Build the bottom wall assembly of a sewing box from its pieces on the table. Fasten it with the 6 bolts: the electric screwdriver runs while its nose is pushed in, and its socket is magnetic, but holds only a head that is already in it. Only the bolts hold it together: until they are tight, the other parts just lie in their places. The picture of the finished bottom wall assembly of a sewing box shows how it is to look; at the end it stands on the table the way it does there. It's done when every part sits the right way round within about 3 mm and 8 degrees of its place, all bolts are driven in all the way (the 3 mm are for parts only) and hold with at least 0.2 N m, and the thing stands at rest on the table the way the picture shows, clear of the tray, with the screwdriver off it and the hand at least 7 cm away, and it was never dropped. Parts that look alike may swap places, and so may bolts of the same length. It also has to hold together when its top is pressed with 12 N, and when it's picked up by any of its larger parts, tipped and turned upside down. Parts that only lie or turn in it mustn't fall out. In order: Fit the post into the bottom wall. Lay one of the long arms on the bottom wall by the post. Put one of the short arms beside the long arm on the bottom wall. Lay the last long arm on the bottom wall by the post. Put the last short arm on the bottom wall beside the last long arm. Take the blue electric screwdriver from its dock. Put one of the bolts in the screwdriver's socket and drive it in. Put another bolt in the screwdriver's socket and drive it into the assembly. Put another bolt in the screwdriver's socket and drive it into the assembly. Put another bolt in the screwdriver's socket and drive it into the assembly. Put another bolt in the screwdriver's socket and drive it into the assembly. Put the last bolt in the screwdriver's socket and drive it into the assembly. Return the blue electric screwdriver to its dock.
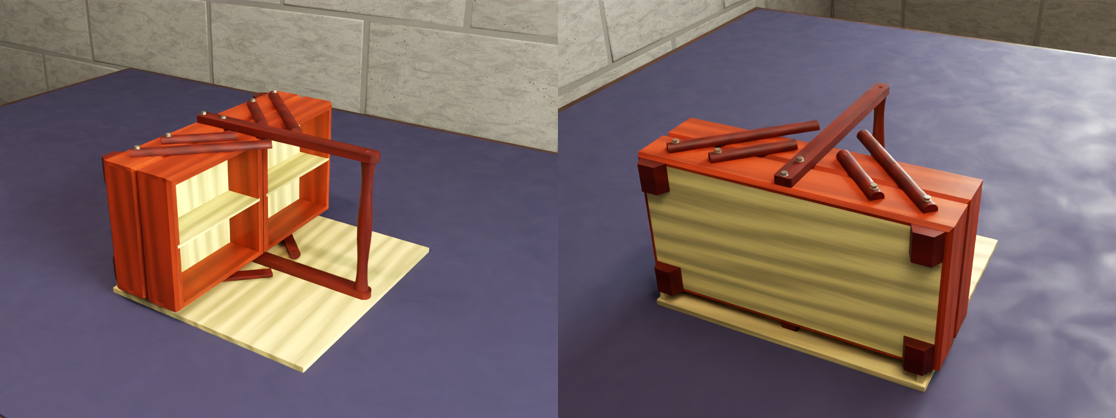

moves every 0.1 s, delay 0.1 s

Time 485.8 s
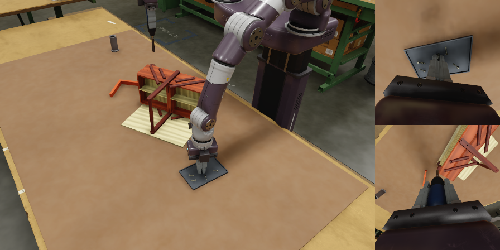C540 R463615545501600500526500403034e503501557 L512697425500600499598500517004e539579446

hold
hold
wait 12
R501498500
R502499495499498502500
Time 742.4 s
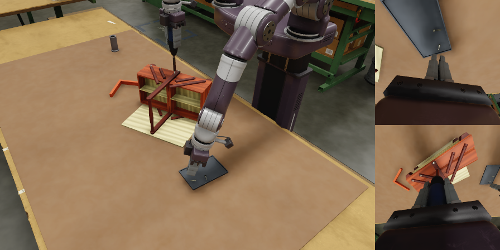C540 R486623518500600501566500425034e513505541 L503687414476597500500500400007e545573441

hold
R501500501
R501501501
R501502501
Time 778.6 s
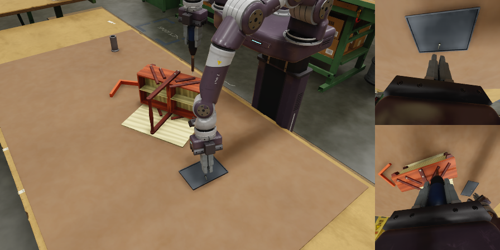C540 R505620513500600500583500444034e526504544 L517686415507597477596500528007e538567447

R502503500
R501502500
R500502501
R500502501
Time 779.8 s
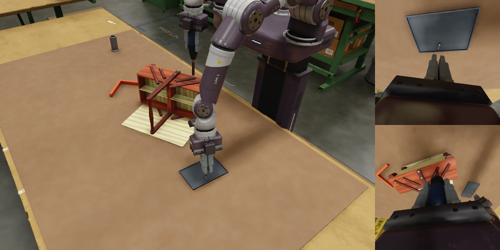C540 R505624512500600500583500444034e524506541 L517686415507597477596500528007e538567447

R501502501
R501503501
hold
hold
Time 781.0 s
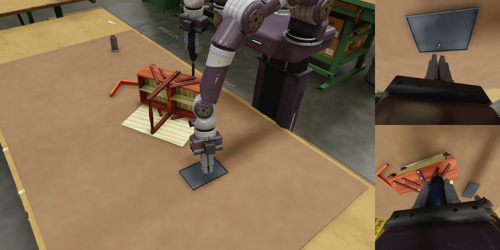C540 R505625512500600500583500444034e523506540 L517686415507597477596500528007e538568447

R501502501
L501501501
L501506501500501500500
L500512501500503500500
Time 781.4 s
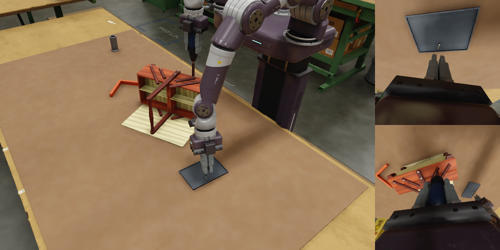C540 R505625512500600500583500444034e523507540 L517686415507597477596500528007e538568447

L500516500500504500500
R501502501 L500516500500503500500
L501514501
L501511501499501501500
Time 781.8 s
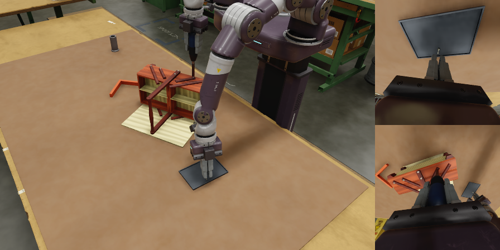C540 R505626512500600500583500444034e523507539 L517693415506597477597499523007e537575446

R501502502 L500508501
L500505501
L500501500500500500500
R501502501
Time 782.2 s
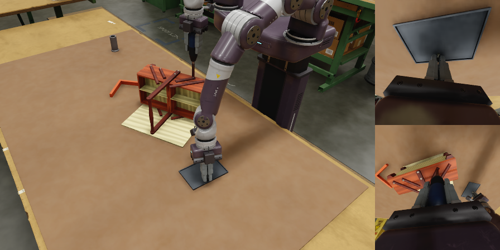C540 R505626512500600500583500444034e523507539 L517697415506597476597500523007e538578447

L501499501
hold
hold
R501502501
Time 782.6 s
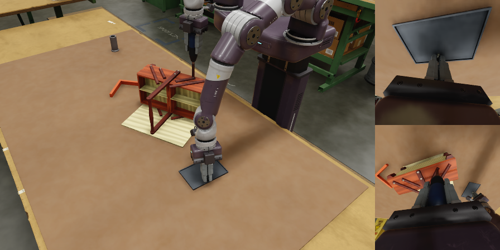C540 R505626512500600500583500444034e523507539 L517697415506597476597500523007e538578447

L500499500500500500503
R501502501 L500499500500500500503
L501499501500500500497
hold
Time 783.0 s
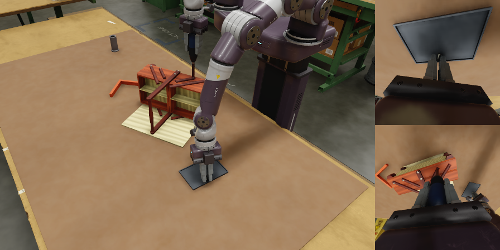C540 R505626512500600500583500444034e523507539 L517697415506597476597500523005e537578447

R501502502
hold
R501502501 L500499501501500500500
R501502501 L499500503504500501500
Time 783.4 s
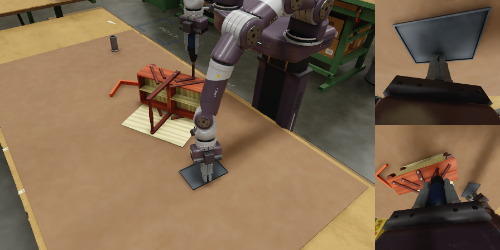C540 R505626512500600500583500444034e523507539 L517697415506597476597500523005e538578447

L499500505507500502500
R501503501 L499500506507500502500
L499500507507500501500
L500501507511500502500
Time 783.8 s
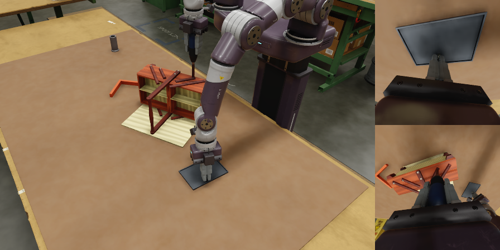C540 R505626512500600500583500444034e523507539 L516697416504599484597500523005e537577444

L499502507514500503500
L498501504510500503500
hold
R501502502
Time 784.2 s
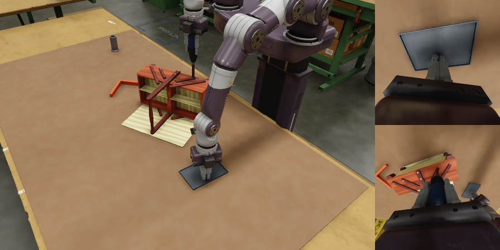C540 R505627512500600500583500444034e523507539 L516698419501600499597499523005e538578440

hold
R501503502
hold
R501502501
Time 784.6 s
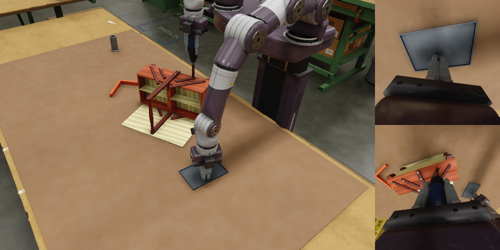C540 R505627512500600500584500445034e523507539 L516698419500600500597500523005e539578439

L500498501
hold
hold
R501503501
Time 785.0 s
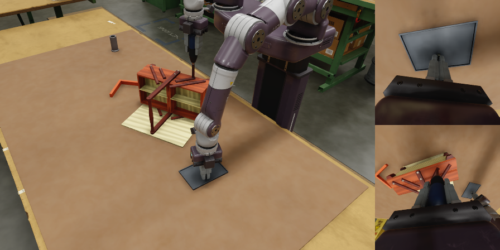C540 R505627512500600500583500444034e523507538 L515697419500600500597500523005e539578439

hold
hold
R501502502 L501499500500500500495
R501499502
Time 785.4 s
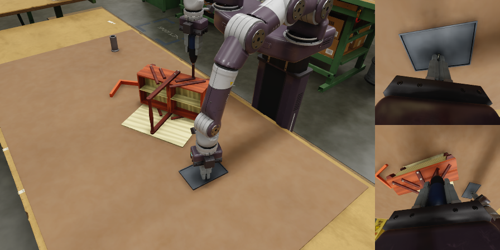C540 R505627512500600500583500444034e522507538 L515697419500600500597500523005e539578439

R501495502
R502496502 L500499501
hold
hold
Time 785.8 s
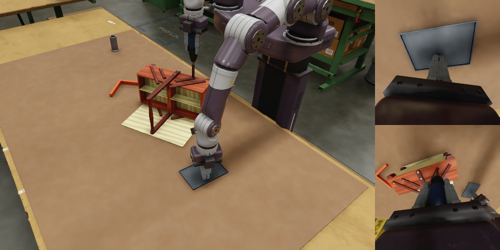C540 R505626512500600500583500444034e523507539 L516697419500600500597500523002e539577439

hold
hold
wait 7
R501497501
R501492501
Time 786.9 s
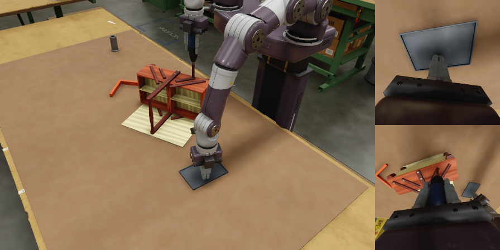C540 R505626512500600500583500444034e523507540 L515697419500600500597500523002e539577439

R501486501
R502482499499499500500
R502481495497498502500
R504487484492494505500
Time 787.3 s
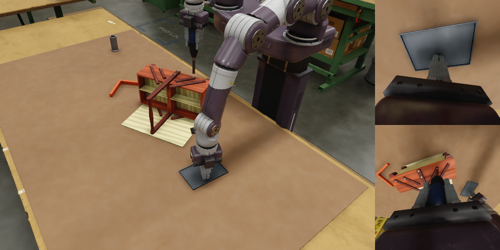C540 R506619511499600498584500446034e527503544 L516697419500600500597500523002e539577439

R508497471485491509500
R511503464481489510500 L501490501
R513504462479489510500e509510500 L501478501
R513503463479490510500e511517504 L502465498500501500500
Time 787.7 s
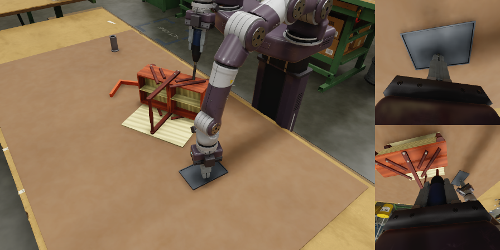C540 R509620499489597476590500457034e530504544 L516695419500600500597500523002e539576439

R514501462479490509500 L504454494500503500500e505459498
R516500461478491507500 L506447487500505499500
R517501461477491506500 L507448481500507499500
R516503463478492506500 L507451478501508499500
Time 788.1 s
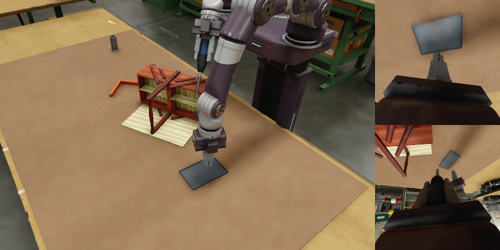C540 R515622480483580443596500471034e532511539 L518673414500600499599501516002e543555438

R516500463478493506500 L507450476501509499500
R516500464477493505500 L508449477500509499500
R515500465477493505500 L509449478500508500500e516469498
R515500466477494504500e501538470 L508448478500508500500
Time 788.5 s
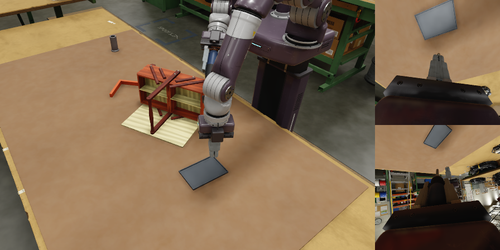C540 R521623464484556419598500481034e533523525 L521652404499600499600501503002e551541438

R515501467477494504500 L508449479500509499500e515474500
R514501468477495504500e503545476 L508455487500508499500
R514498468477495503500 L507462495500506499500e510478505
R512500476482496502500e504539485 L507475512500504499500
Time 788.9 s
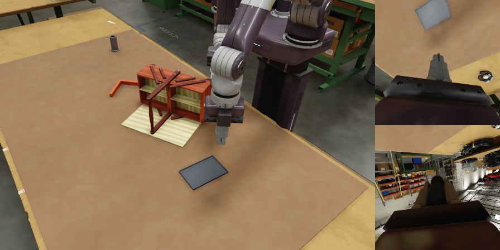C540 R526624451488529405599500487034e534536516 L524635397500600499600500493002e556533439

R509498485487497501500 L504483524e503478514
R505501494493499501500e502517496 L504493529
L503493522e500486509
R501500502499500500500 L503499514
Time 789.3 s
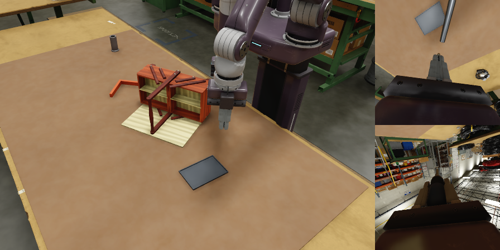C540 R529624444490514401600500490034e536547511 L525629406500600499600500491002e558524445

R500497501 L501498505
hold
R500498501 L500498501
hold
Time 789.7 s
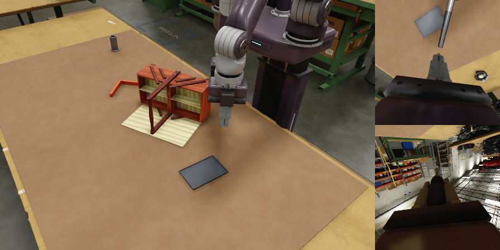C540 R529624444490513401600500490034e536548510 L526629408500600499600500491002e558523446

B498496500
B492485500
B485471500
B480461499
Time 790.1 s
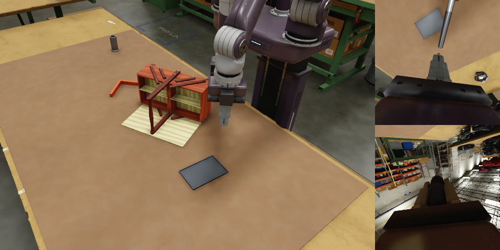C540 R528624449490514401600500490034e535548517 L525629413500600500600500491002e557522453

B479458499
B481463500
B487475500
hold
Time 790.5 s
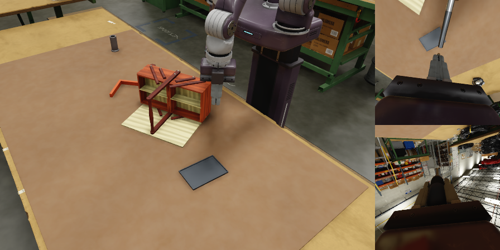C540 R525623469490512401600500490034e532548532 L521628433500600498600499490002e555522467

hold
hold
hold
hold
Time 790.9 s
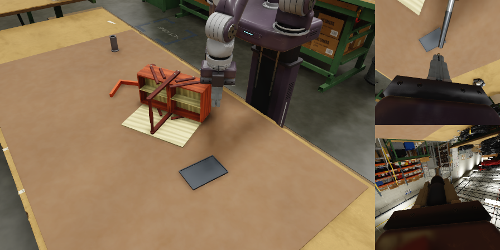C540 R525624467490513401600500490034e532548534 L522629430500600500600500491002e554523470

hold
hold
hold
hold
